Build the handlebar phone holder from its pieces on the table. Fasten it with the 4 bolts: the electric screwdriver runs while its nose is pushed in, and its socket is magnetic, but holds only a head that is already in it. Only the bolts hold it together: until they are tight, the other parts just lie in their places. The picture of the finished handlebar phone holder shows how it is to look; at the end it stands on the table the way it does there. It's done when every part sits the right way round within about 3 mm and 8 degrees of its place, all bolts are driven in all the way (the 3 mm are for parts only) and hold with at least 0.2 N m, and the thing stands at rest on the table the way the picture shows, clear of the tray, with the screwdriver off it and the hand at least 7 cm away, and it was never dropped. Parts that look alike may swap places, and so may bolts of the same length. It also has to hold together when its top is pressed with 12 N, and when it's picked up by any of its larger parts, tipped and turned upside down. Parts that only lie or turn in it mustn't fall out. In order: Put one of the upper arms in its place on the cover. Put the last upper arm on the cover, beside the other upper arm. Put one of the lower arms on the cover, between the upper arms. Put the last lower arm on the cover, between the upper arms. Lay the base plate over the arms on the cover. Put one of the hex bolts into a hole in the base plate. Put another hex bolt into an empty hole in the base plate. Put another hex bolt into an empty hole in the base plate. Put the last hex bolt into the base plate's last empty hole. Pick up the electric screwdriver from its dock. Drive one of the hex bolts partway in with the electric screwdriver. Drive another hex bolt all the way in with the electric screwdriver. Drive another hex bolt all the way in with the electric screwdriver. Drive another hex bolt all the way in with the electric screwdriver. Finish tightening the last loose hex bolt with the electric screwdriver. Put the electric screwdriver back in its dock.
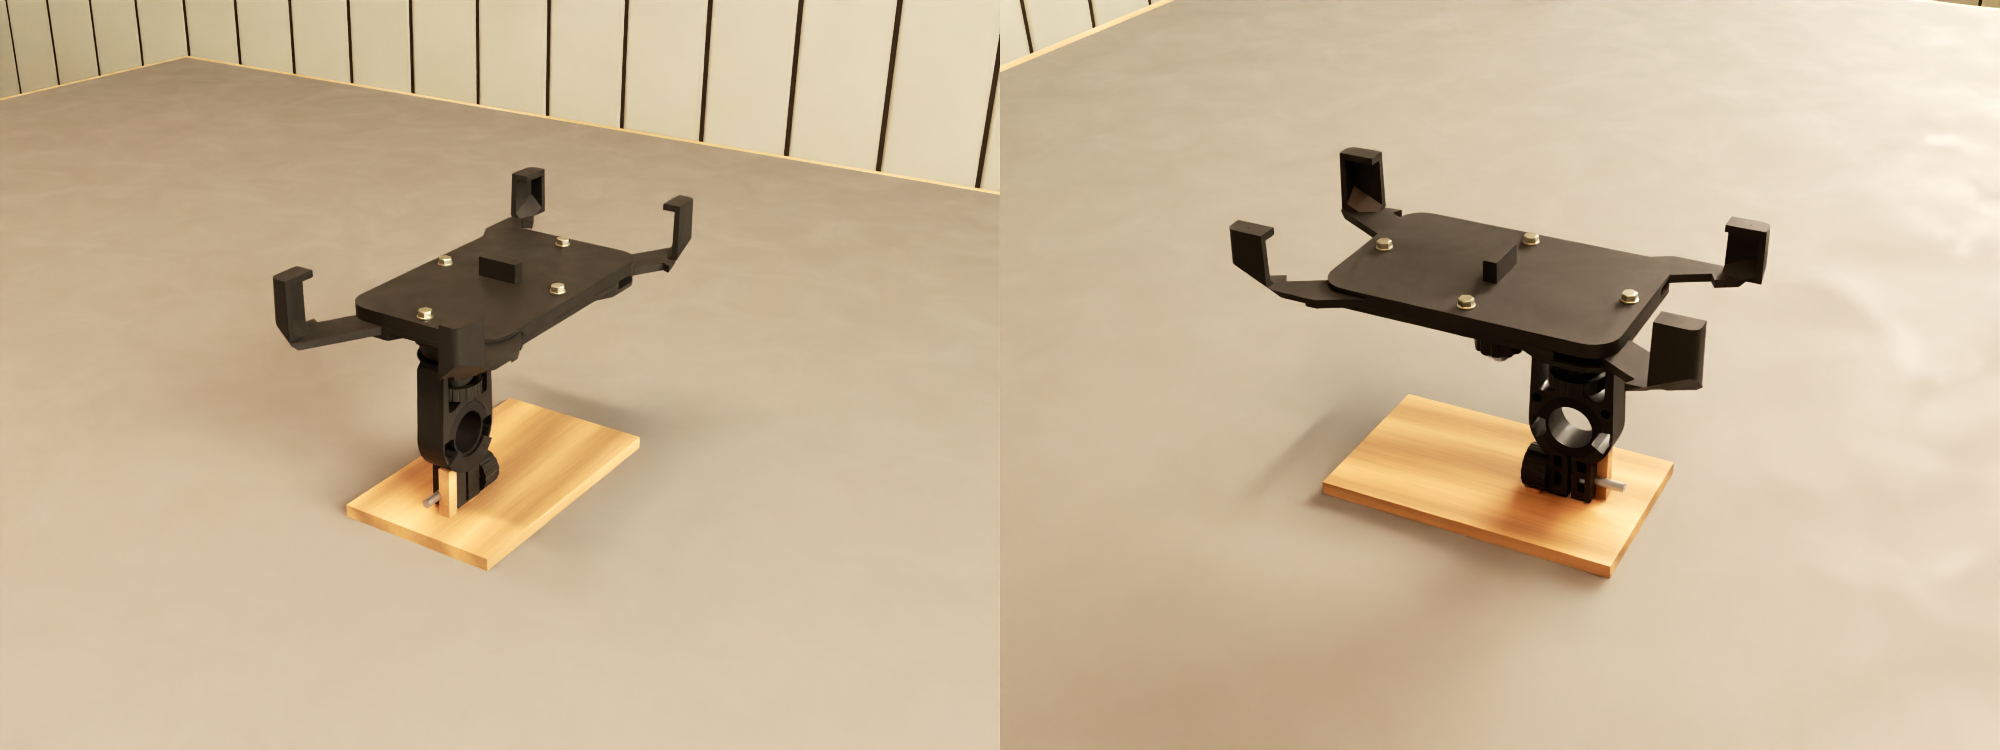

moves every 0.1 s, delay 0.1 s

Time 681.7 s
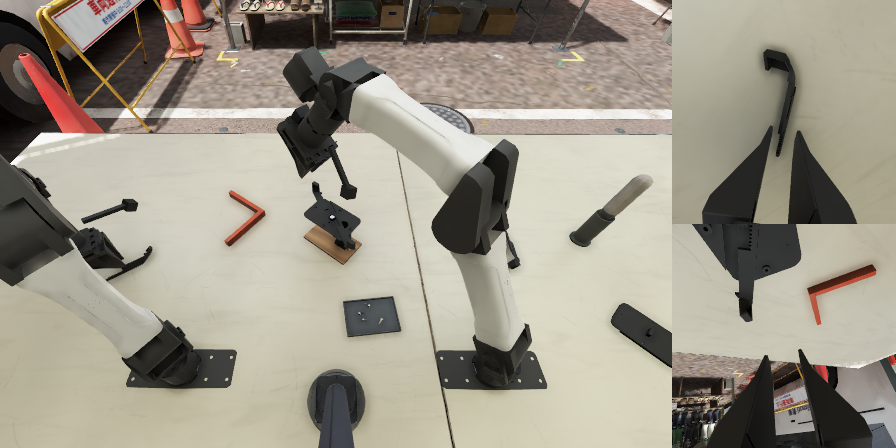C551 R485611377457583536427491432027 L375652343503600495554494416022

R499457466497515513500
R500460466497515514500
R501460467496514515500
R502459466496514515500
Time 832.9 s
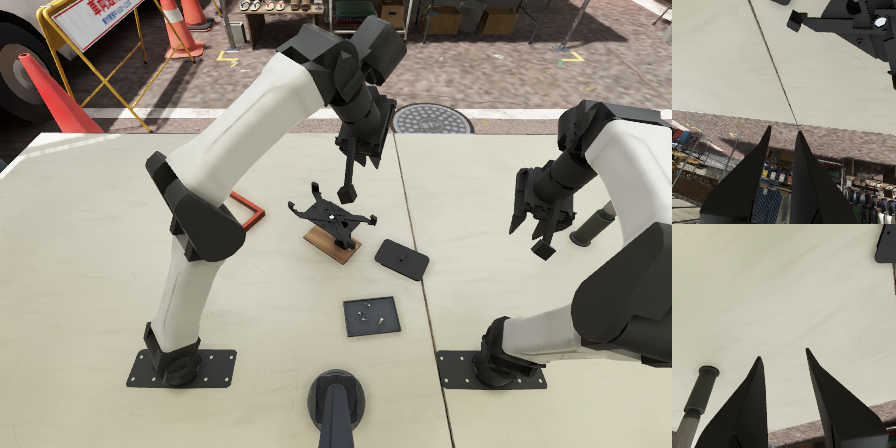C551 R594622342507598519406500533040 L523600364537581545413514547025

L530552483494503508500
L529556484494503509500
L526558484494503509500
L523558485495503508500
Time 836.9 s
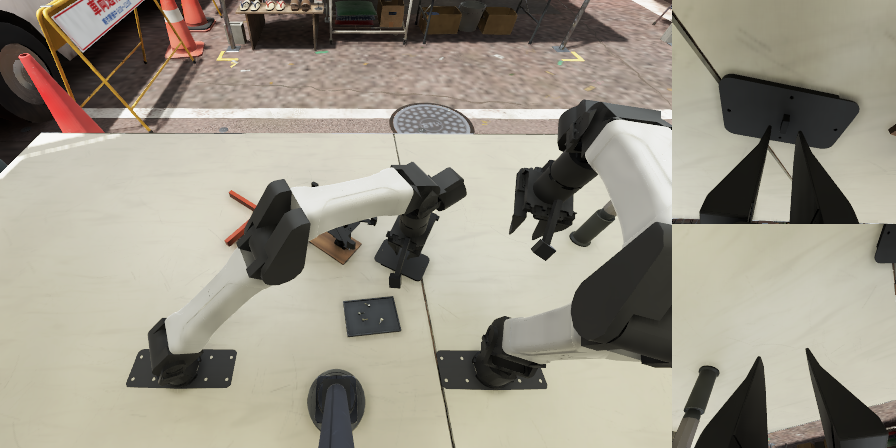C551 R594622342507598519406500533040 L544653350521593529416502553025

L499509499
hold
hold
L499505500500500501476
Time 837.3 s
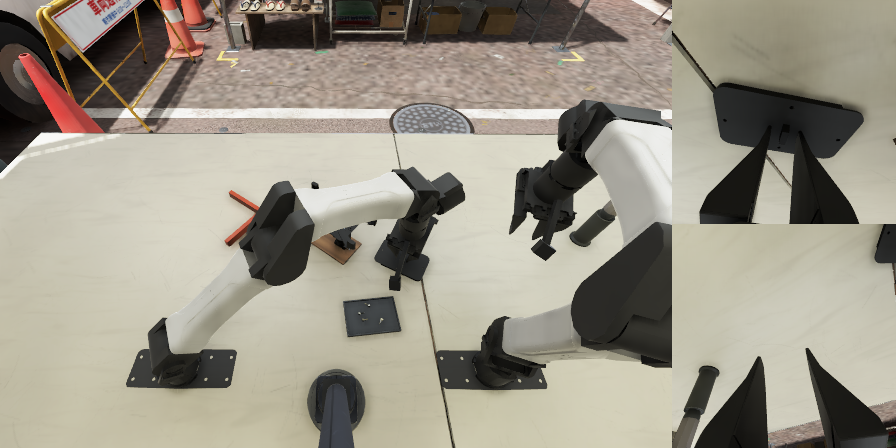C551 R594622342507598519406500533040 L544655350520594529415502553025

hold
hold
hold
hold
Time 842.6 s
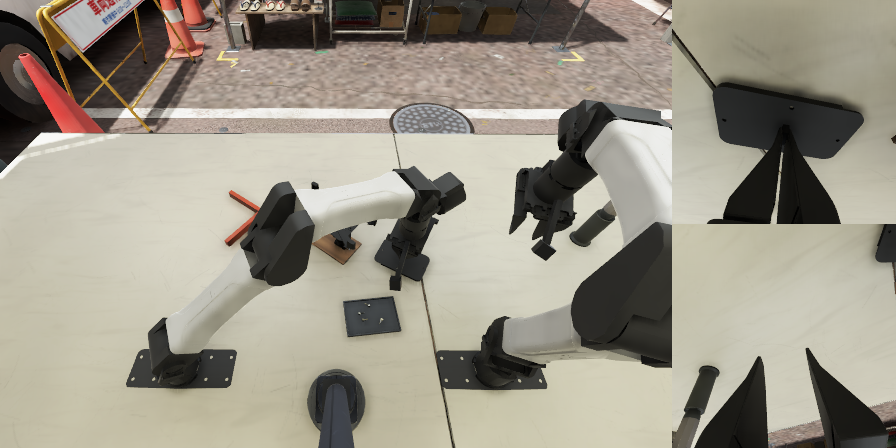C551 R594622342507598519406500533040 L544653348519594529415501553005

L509453478502502497500
L505448474502502496500
L499448477503503495500
L493447485504504494500
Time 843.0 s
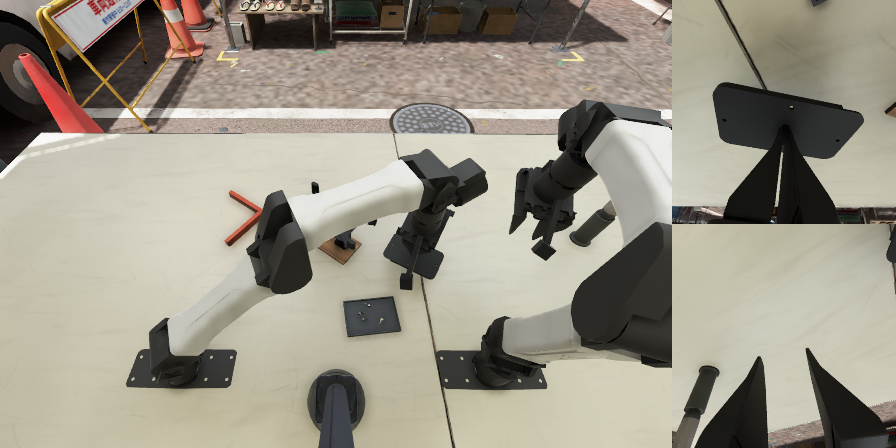C551 R594622342507598519406500533040 L547636340524592530417504556005

L483447498504504494500
L475450508503504496500
L465463515500504499500
L458478522498504503500
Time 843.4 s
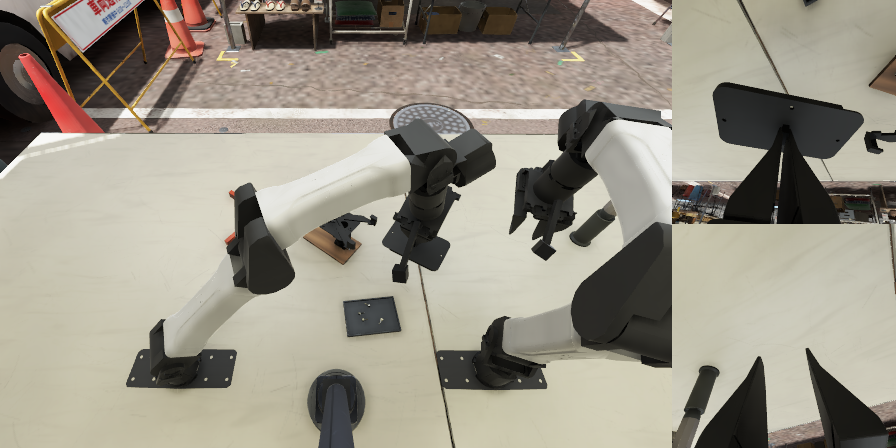C551 R594622342507598519406500533040 L540618340531590532420506560005

L452492526496504506500
L450500528495504506500
L449507529495504506500
L450511530496503504500
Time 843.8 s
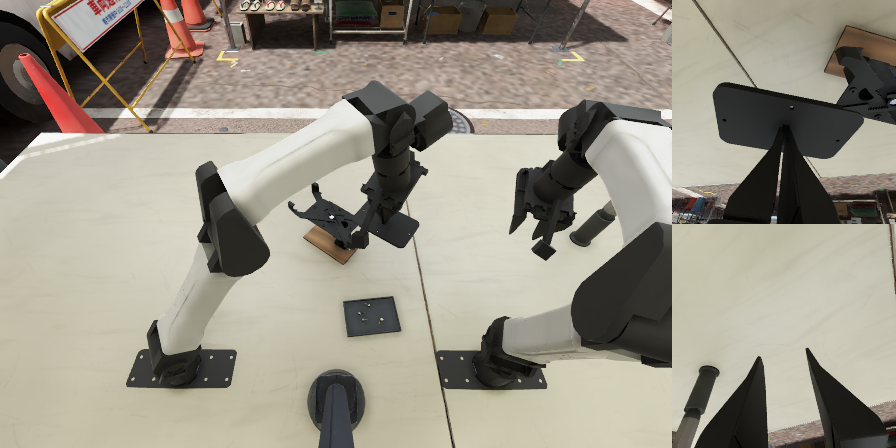C551 R594622342507598519406500533040 L525616349526593527423504563005

L454515529497503502500
L457518526
L467516520
L476514514
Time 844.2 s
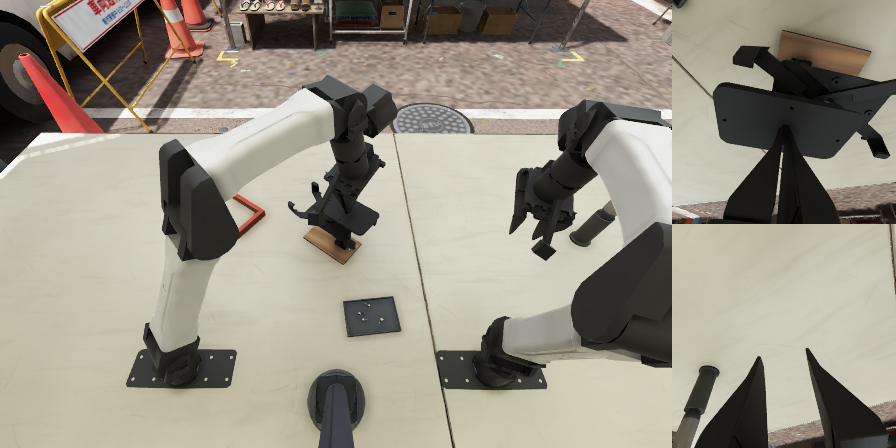C551 R594622342507598519406500533040 L506623361523595521425504566005

L486510510
L493508506
L497505503
L498502502500499499500
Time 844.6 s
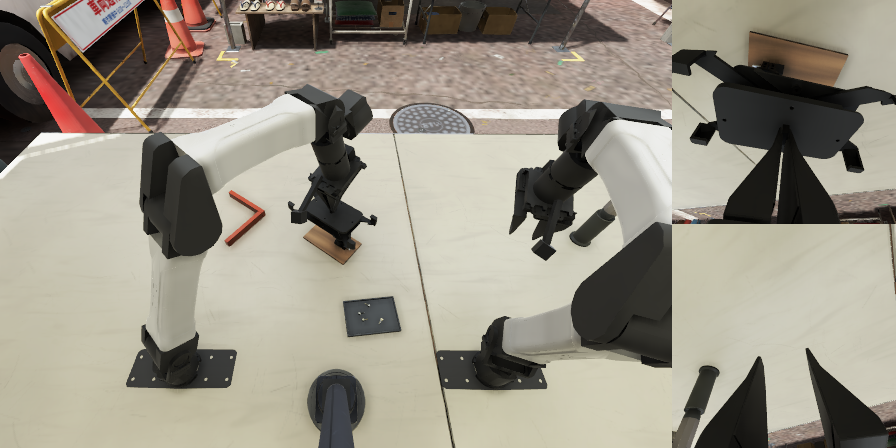C551 R594622342507598519406500533040 L501628365523595521425504566005

L498500501
L499498501
hold
hold
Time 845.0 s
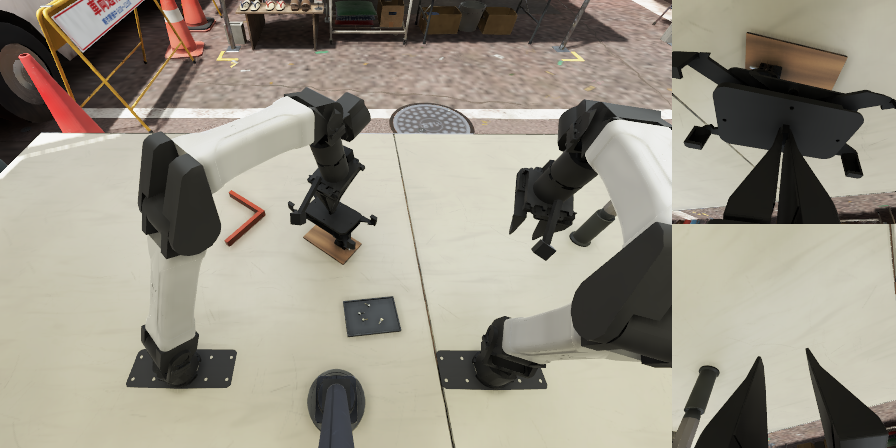C551 R594622342507598519406500533040 L501629365523595521424504565005

L500498501501500499500
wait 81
L501499500
L502500500500499499500
L500500501
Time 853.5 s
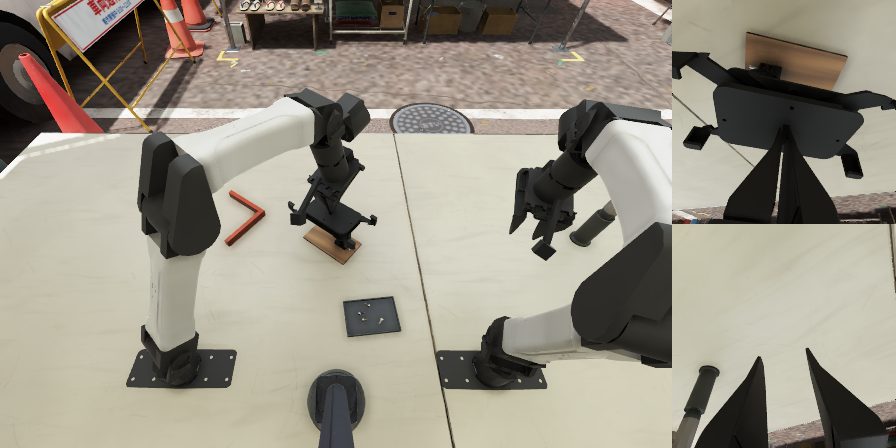C551 R594622342507598519406500533040 L501629365523595521424504565005

L500500501501499500500
L501501500
L499501501
L500501499
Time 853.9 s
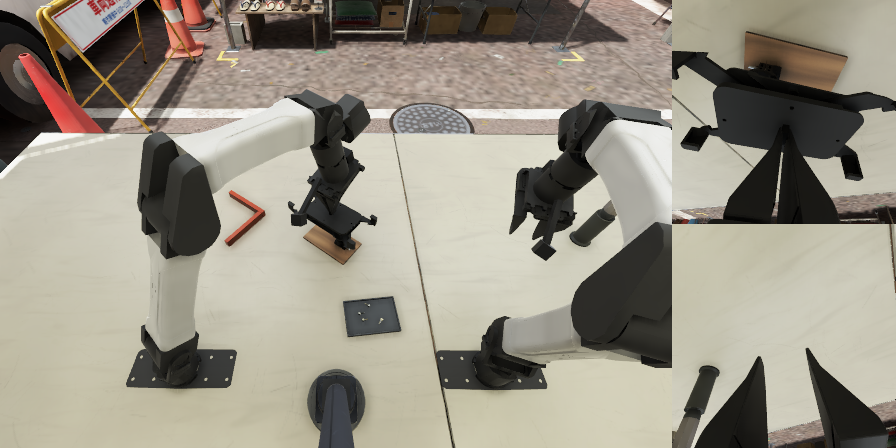C551 R594622342507598519406500533040 L501630365523595522424503565005

L501501496500500499500
L500500496499500499500
L501499495
L501499495
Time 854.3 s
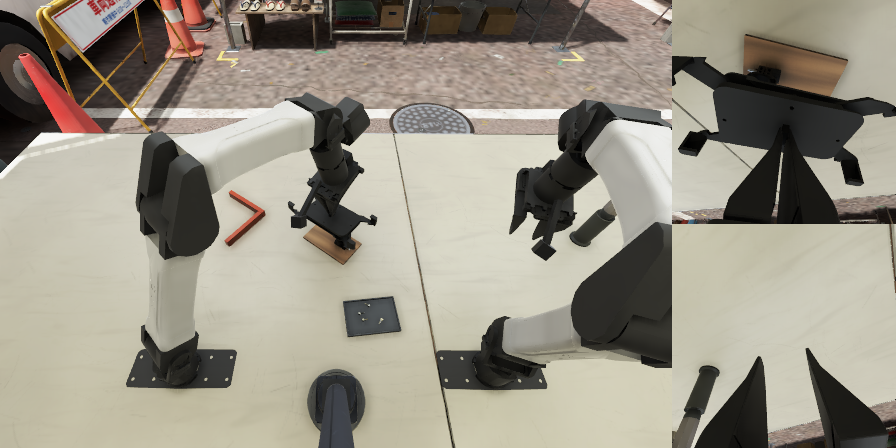C551 R594622342507598519406500533040 L501631364523595521424504565005

L501499495500501500500
L501500496501501500500
L501501497503500499500
L501501497503500499500
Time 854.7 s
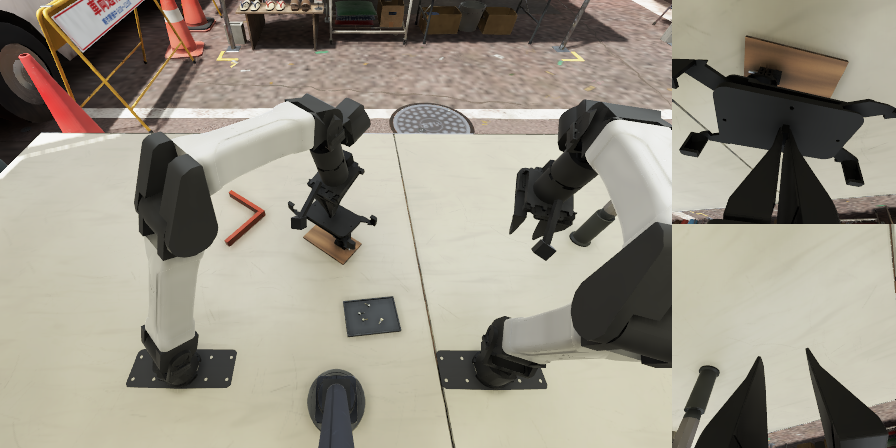C551 R594622342507598519406500533040 L501631364523595522424503565005

L501501498503500499500
L500500499503501499500
L500500500502500499500
L498499502
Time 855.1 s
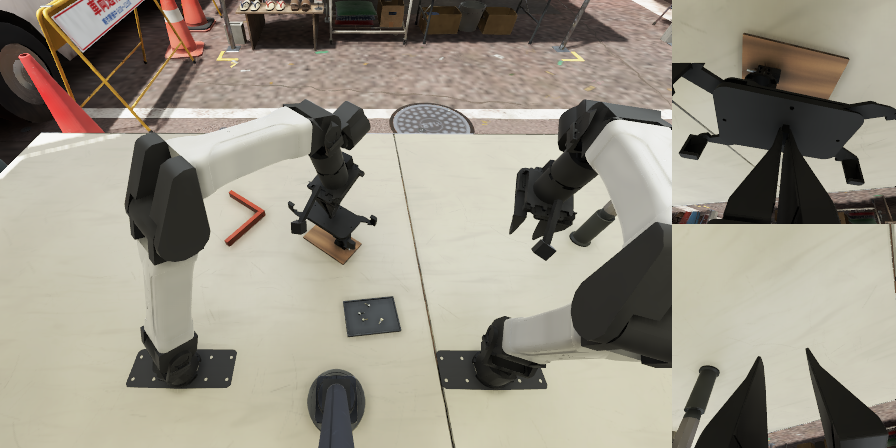C551 R594622342507598519406500533040 L501631364524593527424501565005

L497498502501500500500
L497498501
L498499501
L499499500
L500499500
hold
L498499501
hold
L499499500500500500500
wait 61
L499500501
L498499501
L498499501
L498500501500499500500
hold
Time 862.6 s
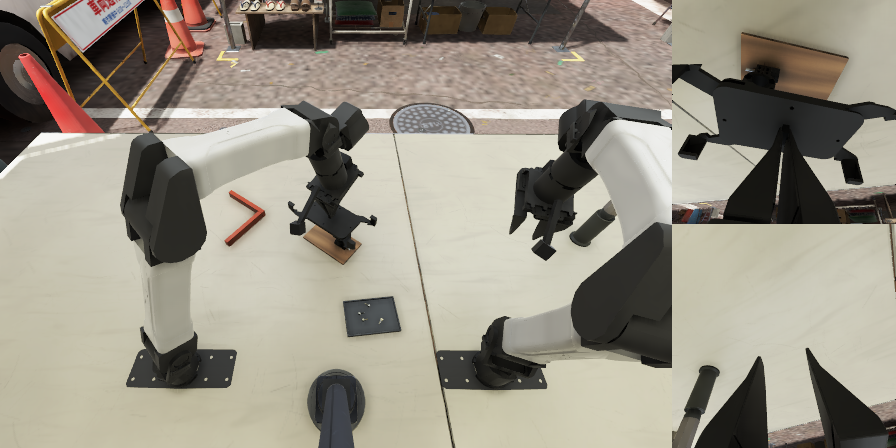C551 R594622342507598519406500533040 L500632365524593527424501565005

L499501500
L499501500499500500500
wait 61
L499501500500500500500
L500500500500500500516
hold
hold
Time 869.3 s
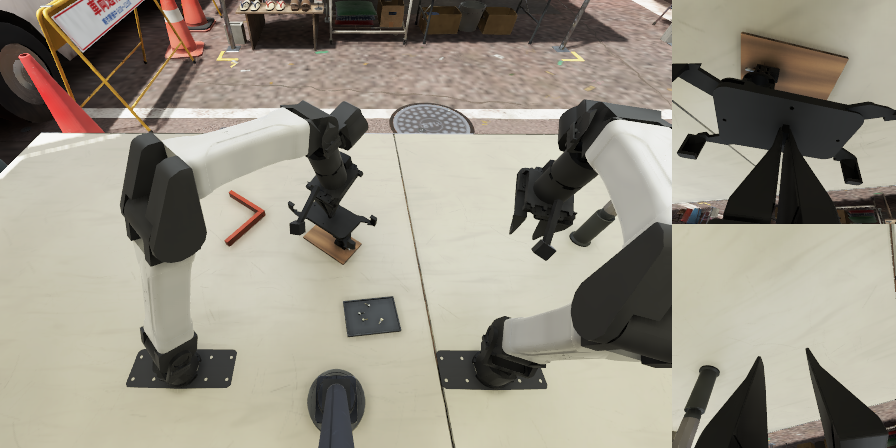C551 R594622342507598519406500533040 L500632364524593527424501565013

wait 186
R500499499
R497494502500497500500 L500497500
R493488505500494500500 L500493500
R485477509502489499500 L496484503500499500500
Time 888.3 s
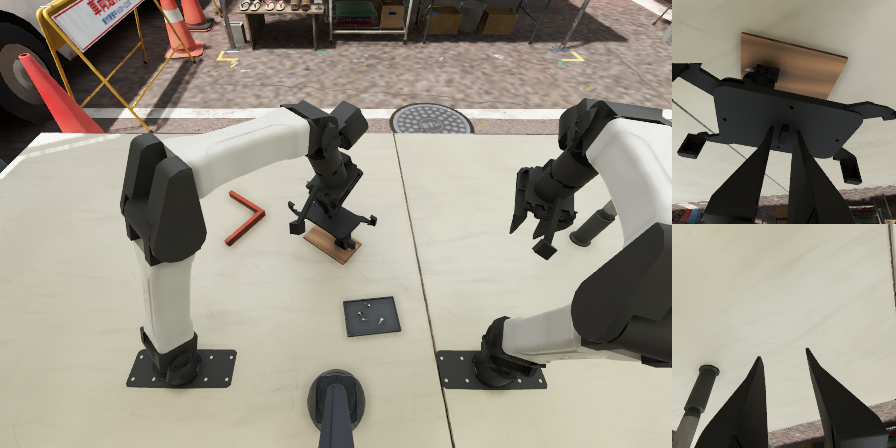C551 R593620342506598520405500530040 L500631364524593527424501565021

R477468512503483498500 L490477505500498500500
R469463511506477497500 L478475506500496500500
R463465509508472497475 L463478507499493501500
R457475508507468497500 L452479506499490501500
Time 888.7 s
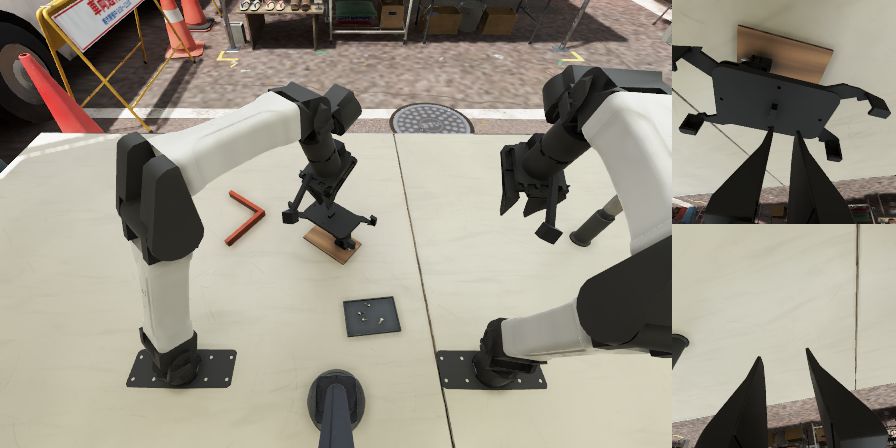C551 R582608347503596528400502503039 L493623367522594527421501561021

R453484508506466497500 L447480503499489501520
R449492504504465497500 L445481499499489500500
R449497500502465496500 L444483496499488501500
R450505495498466495500 L444486493498487501500
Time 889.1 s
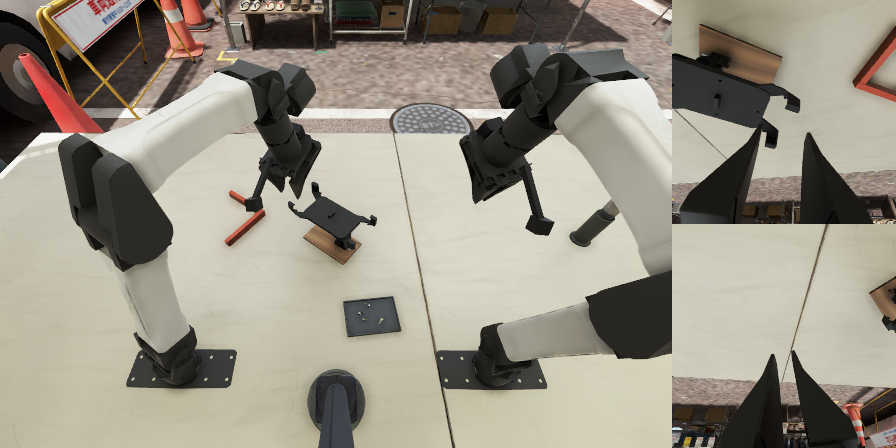C551 R566604349493594532407506464015 L475617368517594529413500549041

R451511491495466495500 L445490488498487501500
R450516486493466494500 L444495483498487501500
R451520482493467493500 L446499479498487501500
R453524477492467492500 L446504476498486500500
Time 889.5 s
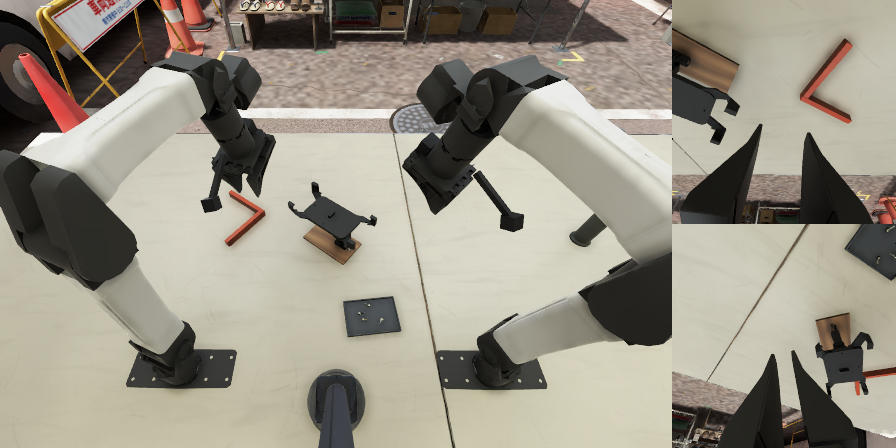C551 R545609344487597520437508423015 L451613363509595530405500531041

R457528473491468490500 L448509474498486500500
R463532471490470489500 L451514470498486500500
R467535471490471488500 L456517469498487500500
R471538470491473489500 L466516473499489500500
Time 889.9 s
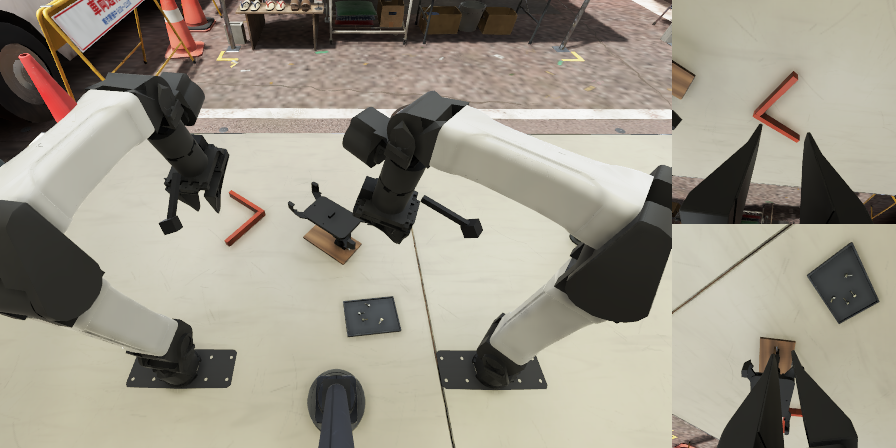C551 R530621334496600504473503404015 L432618352503596528401500512041

R472540469493474491500 L477513481499492500500
R476543470495476493500 L488508489
R480545473496478495500 L495503495500498499500
R484547475497481497500 L499501498
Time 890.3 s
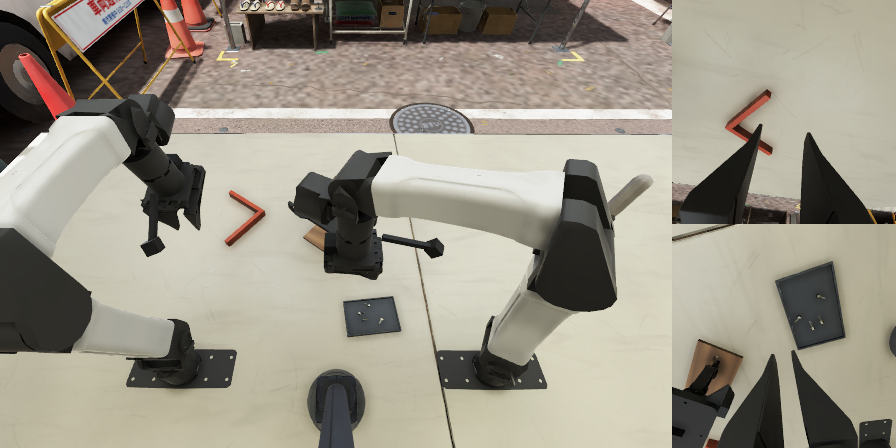C551 R521634325504600498502498400015 L426621347501596527400500505041

R488546478498484498500
R492539483499489498500 L500500500500500500500
R496529487499492498500
R498519491499495499500
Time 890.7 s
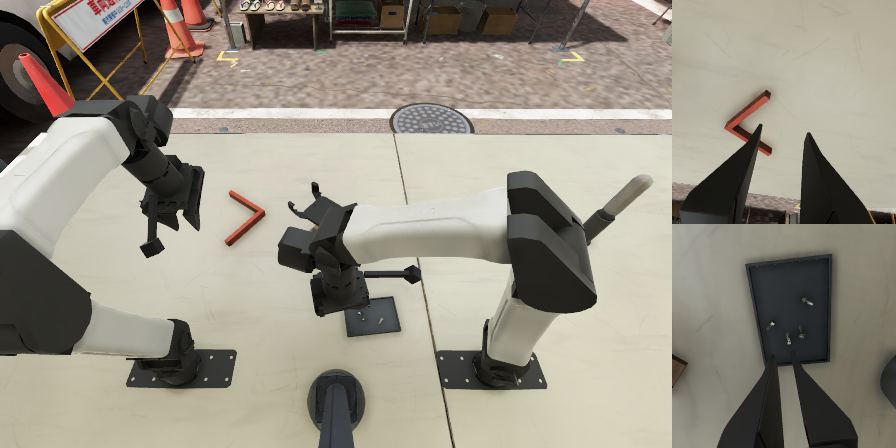C551 R516651317508600498521496402015 L426621347501596527400500505041

R499512495
R500508498 L500500500
hold
R501504498
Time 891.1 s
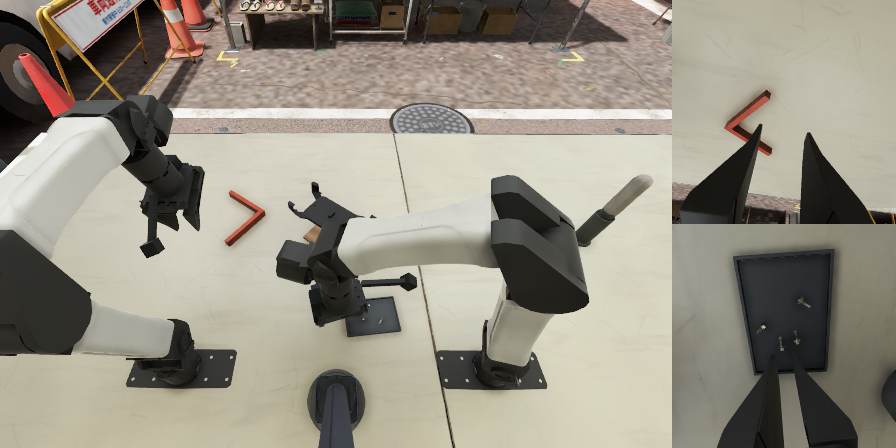C551 R516654316508600498523496403015 L426621347501596527400500505041

hold
hold
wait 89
R501504501
R501506502500500500500
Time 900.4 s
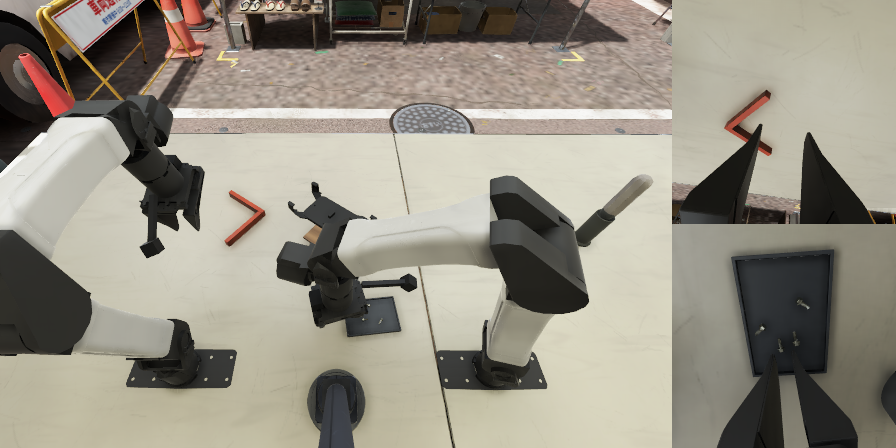C551 R516654316508600498523496403015 L426621347501596527400500505041

R501507502
R501508503
R501508503
R501508502501500499500
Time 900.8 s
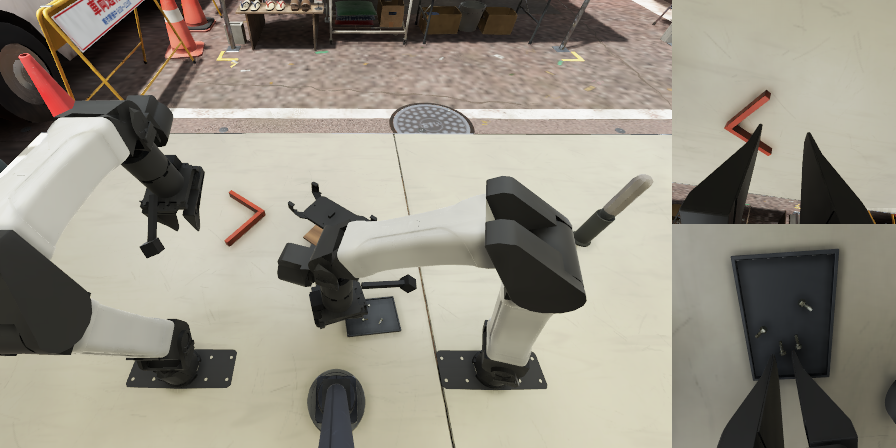C551 R516656317507600498523496403015 L426621347501596527400500505041

R501506501
R501505501
hold
hold
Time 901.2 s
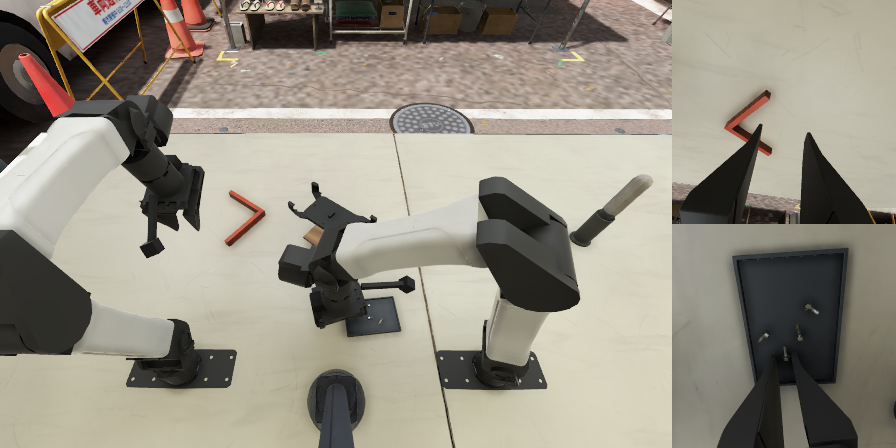C551 R516657317508600498523497403015 L426621347501596527400500505041

hold
hold
hold
R501503500
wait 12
R501502500
R500499499500500500500
R499498499
R498498498
R498498497
R498498497500500501500
R499499498
R500502498499501500500
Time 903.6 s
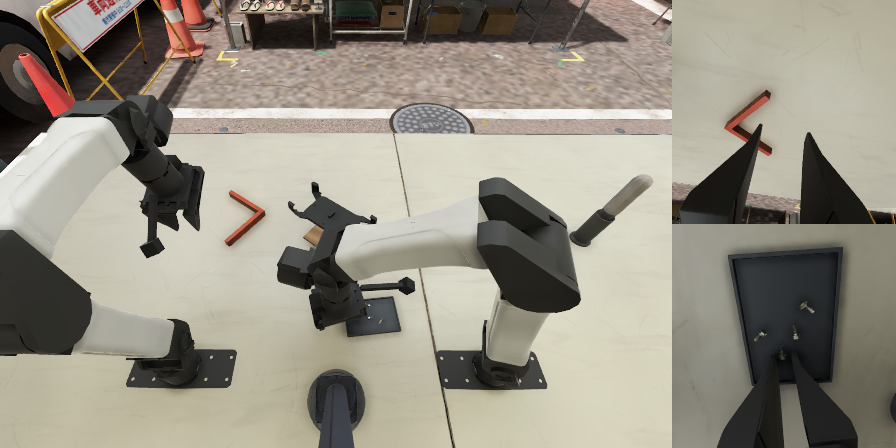C551 R516657316508600498523496403015 L426621347501596527400500505041

R500503498
R500504498
hold
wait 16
R501503498500500499485
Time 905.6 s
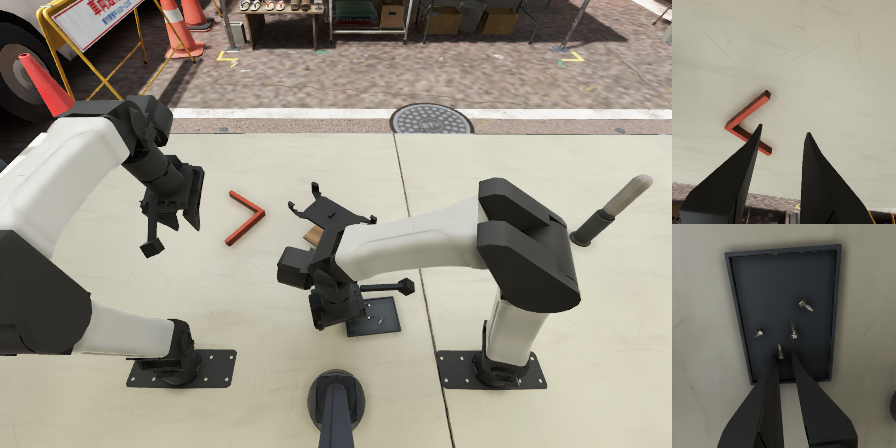C551 R516657316507600498523496403015 L426621347501596527400500505041

hold
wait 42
R501501499
R500494501499501500500
R497484502499501502500
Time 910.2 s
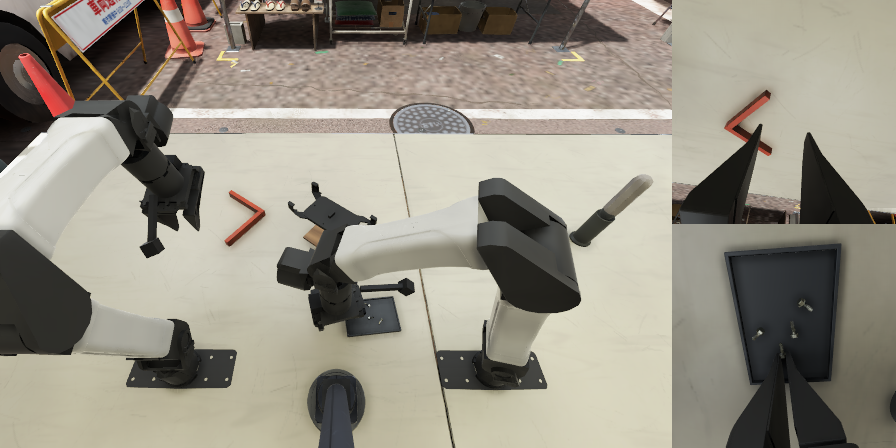C551 R516657316508600498523497403006 L426621347501596527400500505041

R493471504498501504500
R489461507496501506500
R485454509493502508500
R481452511490503510500
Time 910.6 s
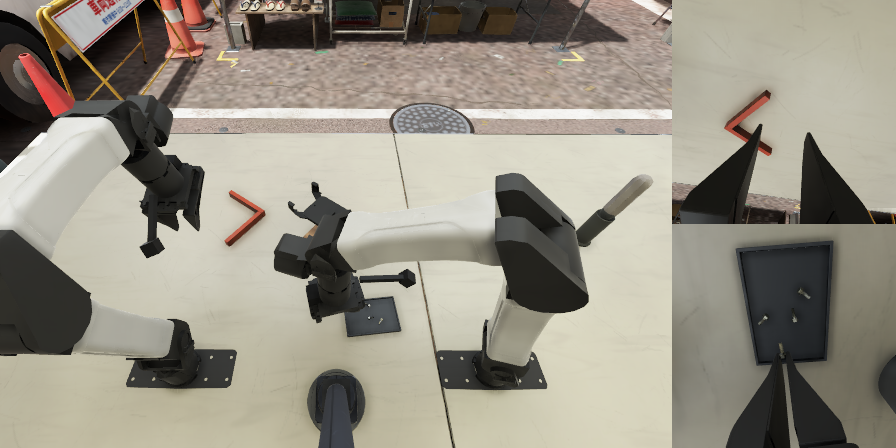C551 R514649317505600495522494403006 L426621347501596527400500505041

R476451515489503513500
R472453519488503516500
R470459524488503519500
R469464528488503521500
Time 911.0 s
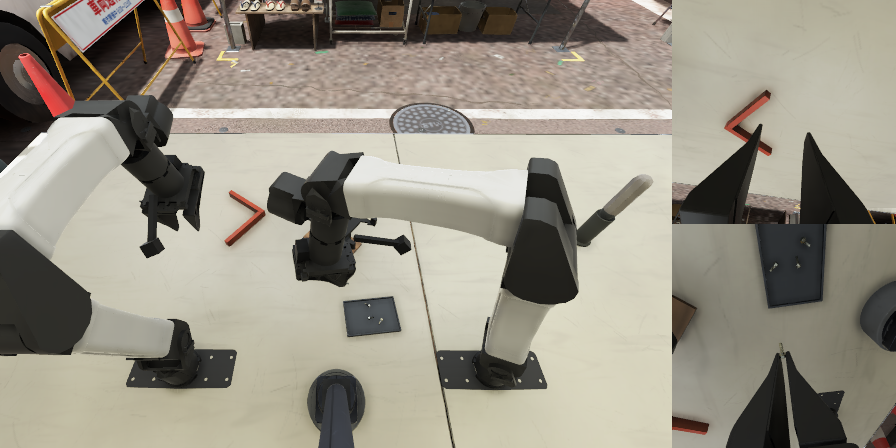C551 R505631323488598482520484403006 L426621347501596527400500505041

R469468533490502524500
R470472538492502526500
R472476544493502527500
R476481550495502527500
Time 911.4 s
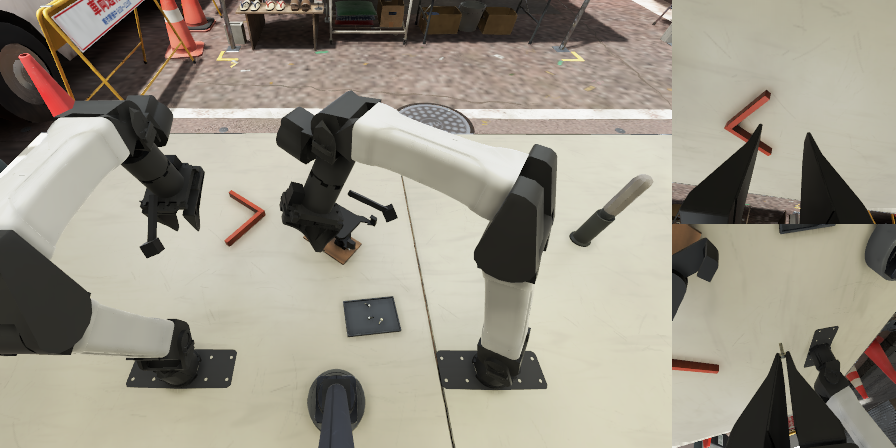C551 R493618334459586469522477405006 L426621347501596527400500505041

R481488556496502528500
R488496558498502528500
R494507557500501527500
R499516551503501525500
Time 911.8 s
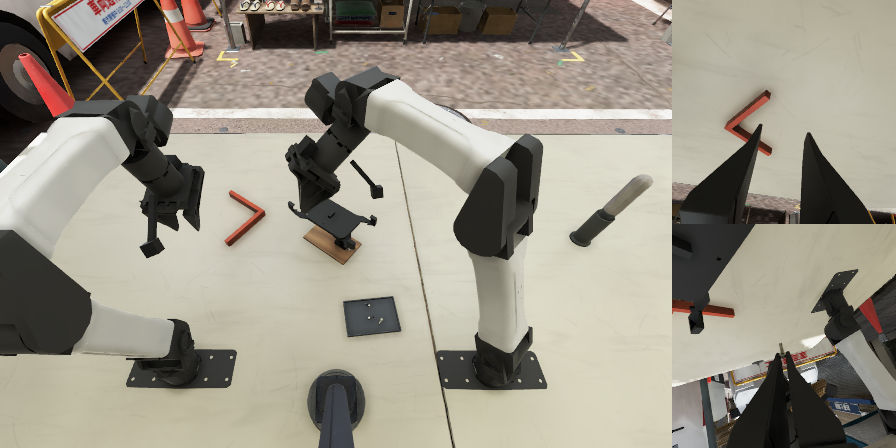C551 R485613356428561466528481406006 L426621347501596527400500505041

R503527541503501521500
R506531529502501516500
R506528518501501510500
R504522511501501505500
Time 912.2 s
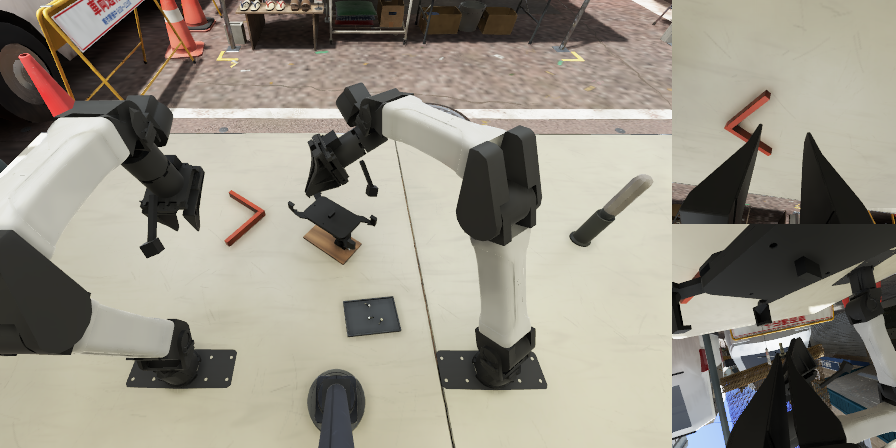C551 R487622370414541469531493405006 L426621347501596527400500505041

R503518506500501502500
R503514502
R502511501
R502508501
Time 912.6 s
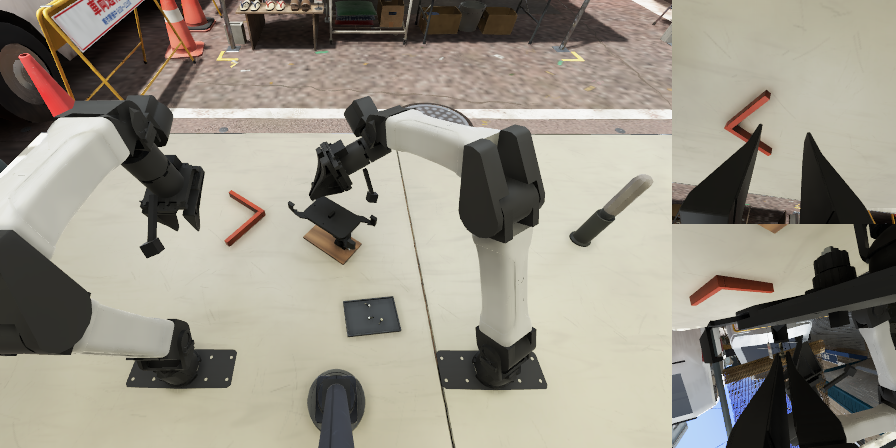C551 R488627373413539471530495405006 L426621347501596527400500505041

hold
hold
hold
hold
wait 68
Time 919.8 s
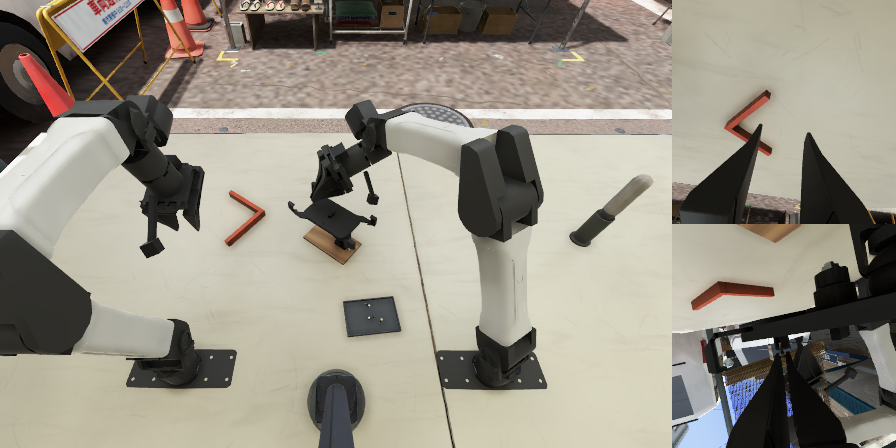C551 R488628373413539471530495405006 L426621347501596527400500505041

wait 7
R500502500
R499503498
R499505498500499499500
R499506498500499498500
R499506499
R499506500
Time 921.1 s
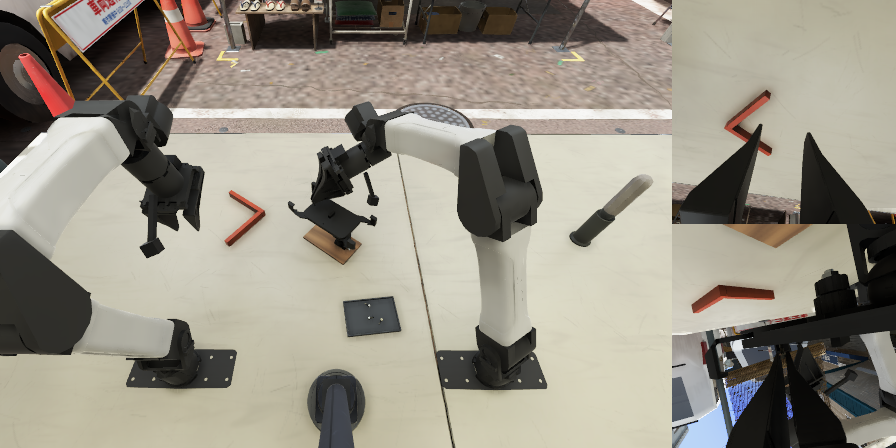C551 R488630372414541470530494405006 L426621347501596527400500505041

R500506501
R501506501500500499500
R501506501
R501507501
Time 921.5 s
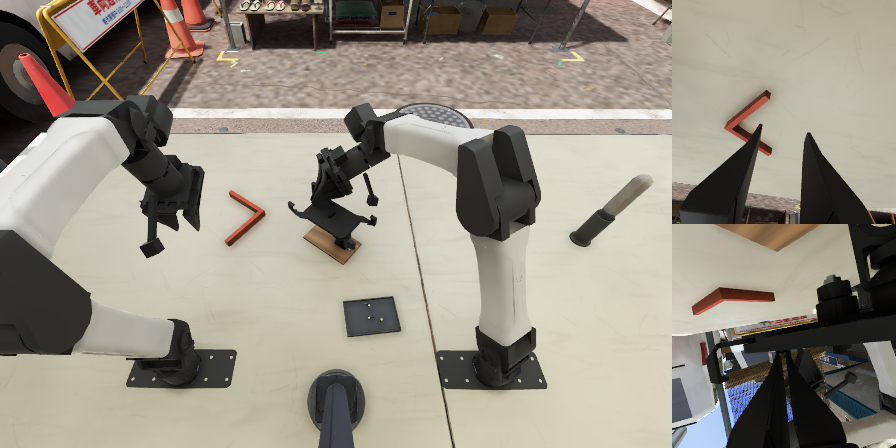C551 R488630373414541470530495405006 L426621347501596527400500505041

hold
R501505501
hold
hold
R501504501500501500500
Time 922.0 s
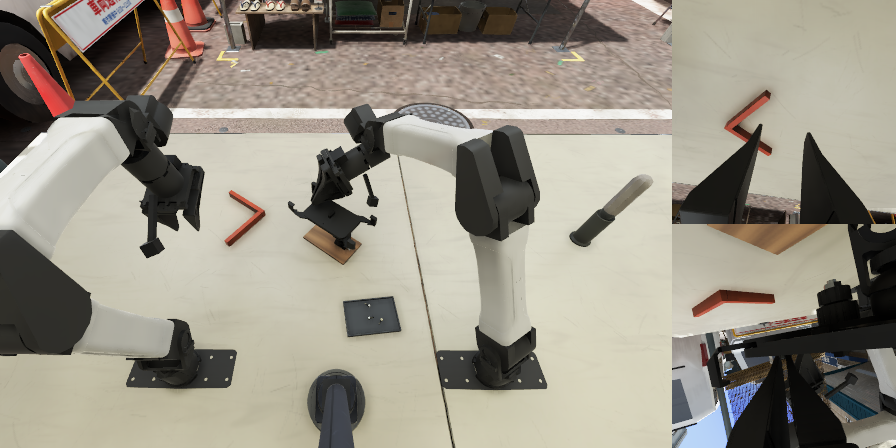C551 R488631373414541470530494405006 L426621347501596527400500505041

hold
R501504501
hold
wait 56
R501502502501500499514
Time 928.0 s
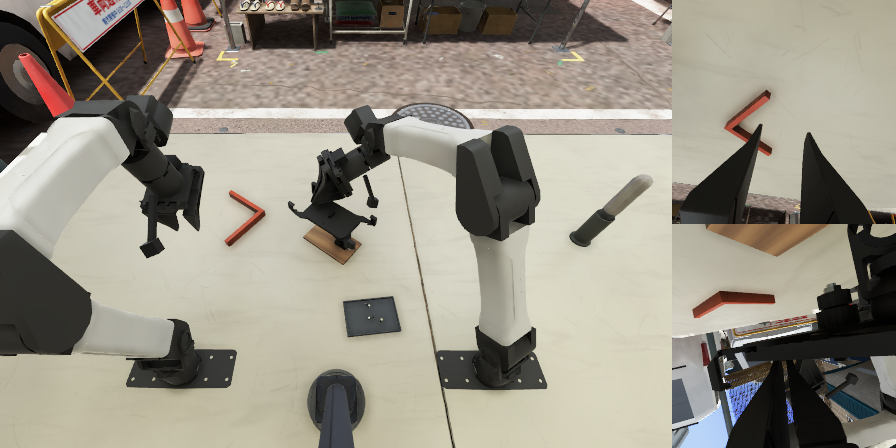C551 R488632373413540470530494405006 L426621347501596527400500505041

R501502502501500499507
R502502502
hold
hold
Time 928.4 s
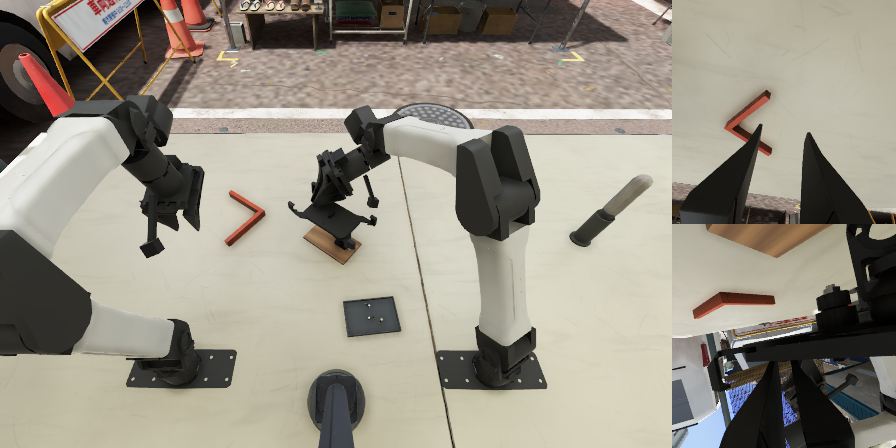C551 R488632373414541470530494405013 L426621347501596527400500505041

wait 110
R501500502
R501494501
R499487498
R498480493502499499500
R498472486503497497500
